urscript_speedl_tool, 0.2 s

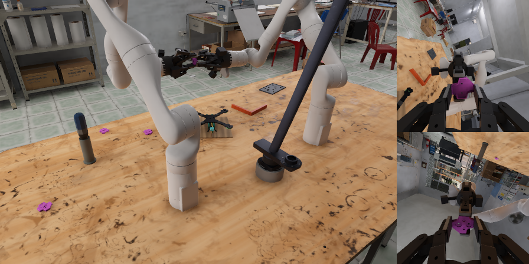R 0 367 1192, -86 -11 -50, 44 34 -83, 41. L -30 360 1167, 84 0 54, 18 -94 -28, 41. Camera 1433, 0 52 86, 100 0 0

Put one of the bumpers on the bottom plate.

speedl(in_tool([0.000, 0.000, 0.000, 0.00, 0.00, 0.00]), a=5) # right
rq_move(163) # right
speedl(in_tool([0.000, 0.000, 0.000, 0.00, 0.00, 0.00]), a=5) # left
rq_move(89) # left
